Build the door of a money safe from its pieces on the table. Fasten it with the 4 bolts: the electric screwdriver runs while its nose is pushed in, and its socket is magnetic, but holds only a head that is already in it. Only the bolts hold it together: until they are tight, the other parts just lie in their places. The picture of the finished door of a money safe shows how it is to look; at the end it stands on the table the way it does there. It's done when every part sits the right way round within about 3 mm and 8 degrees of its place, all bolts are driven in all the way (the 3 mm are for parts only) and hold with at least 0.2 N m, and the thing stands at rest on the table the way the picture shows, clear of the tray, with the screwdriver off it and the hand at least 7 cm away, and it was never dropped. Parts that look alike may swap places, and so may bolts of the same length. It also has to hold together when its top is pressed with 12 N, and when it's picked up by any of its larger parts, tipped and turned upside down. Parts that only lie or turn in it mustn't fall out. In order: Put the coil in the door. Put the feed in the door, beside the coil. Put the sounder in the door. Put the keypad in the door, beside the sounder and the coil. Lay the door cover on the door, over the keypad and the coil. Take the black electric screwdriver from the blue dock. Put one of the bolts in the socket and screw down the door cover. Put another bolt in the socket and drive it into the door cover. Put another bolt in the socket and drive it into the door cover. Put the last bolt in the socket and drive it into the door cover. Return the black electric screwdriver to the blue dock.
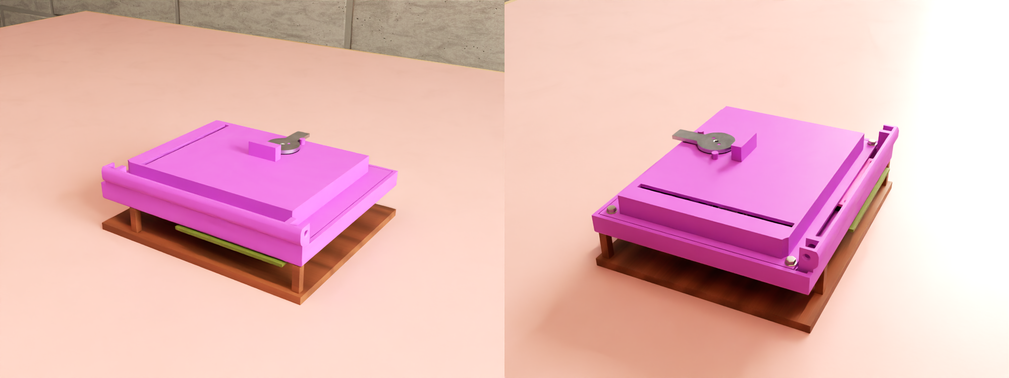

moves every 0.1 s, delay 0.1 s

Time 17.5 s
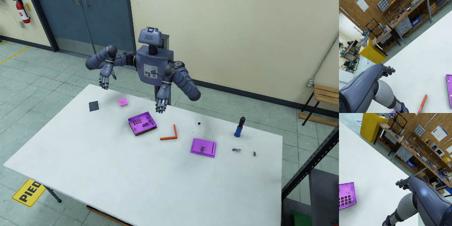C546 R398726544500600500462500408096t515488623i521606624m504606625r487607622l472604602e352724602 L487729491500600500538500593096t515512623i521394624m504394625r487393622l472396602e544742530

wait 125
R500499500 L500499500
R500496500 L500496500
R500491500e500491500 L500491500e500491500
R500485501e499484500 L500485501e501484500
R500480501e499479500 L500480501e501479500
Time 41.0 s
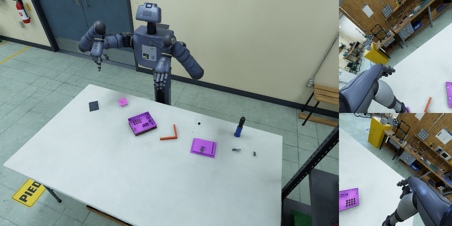C546 R394690543511599504472507404072t515488623i515606624m506544575r490540566l479539560e348691605 L487683491500600500538500593096t515512623i521394624m504394625r487393622l472396602e544696531

R483526500500494493500e490535512
R481528501500494493500e490536515 Le501499500
R479529502500494493500e491537518
R478531504499494493500e491536523
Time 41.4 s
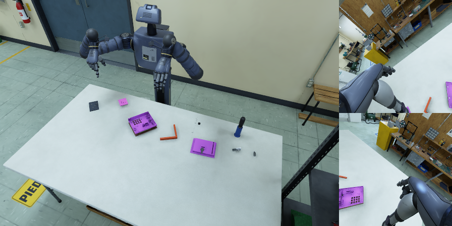C546 R387700543520598505481509402072t515488623i515606624m506544575r490540566l479539560e345703609 L487682491500600500538500593096t515512623i521394624m504394625r487393622l472396602e543697530

R477535507498495494500e491537527
R474534509498496495500e493536529
R472533511498497496500e495532532
R472534513498497497500e496529535
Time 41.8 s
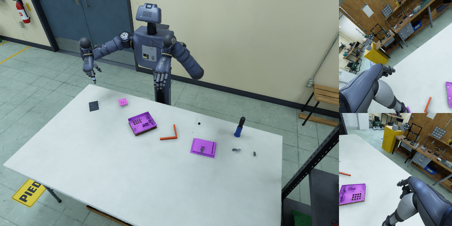C546 R377715546528596504489508401072t515488623i515606624m506544575r490540566l479539560e341719621 L487683491500600500538500593096t515512623i521394624m504394625r487393622l472396602e544696531

R472533516497498499500e497526537
R472531518497499501500
R473530519498499502500e499517539
R474528520498498503500e501515537
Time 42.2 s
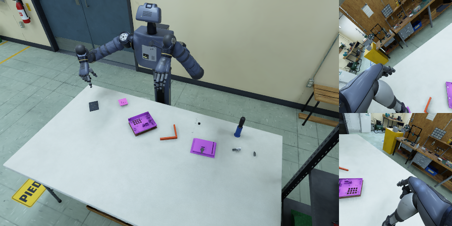C546 R364729554528596501492504400072t515488623i515606624m506544575r490540566l479539560e340730637 L487683491500600500538500593096t515512623i521394624m504394625r487393622l472396602e544696531

R475526521498498505500
R476523522499498506500e501505536
R478520522499498506500
R480517520499498507500
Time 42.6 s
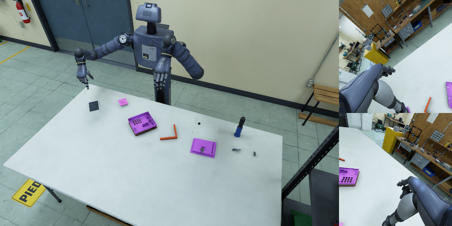C546 R352741564520598499495500400072t515488623i515606624m506544575r490540566l479539560e341735657 L487683491500600500538500593096t515512623i521394624m504394625r487393622l472396602e544696531

R482514518500497507500
R484512517500497507500
R486510515500497507500
R489508513500497507500
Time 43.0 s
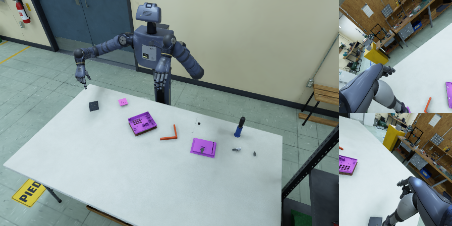C546 R345747572510599499499499400072t515488623i515606624m506544575r490540566l479539560e341733668 L487683491500600500538500593096t515512623i521394624m504394625r487393622l472396602e544696531

R490506511500497506500e500492515
R492504509500497505500
R494503507501498504500
R496502505501499503500e499495507
